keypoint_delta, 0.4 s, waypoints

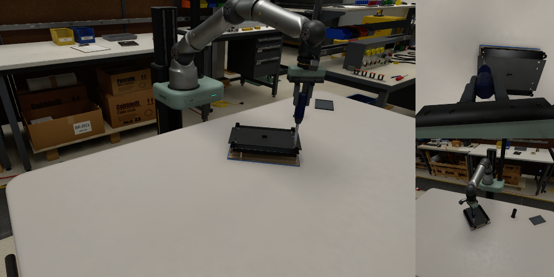R 324 346 953, 0 100 0, -100 0 3, 29. Base. Camera 576, 0 46 89, 100 -1 0

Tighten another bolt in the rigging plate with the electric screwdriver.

R500498500472500501528500499
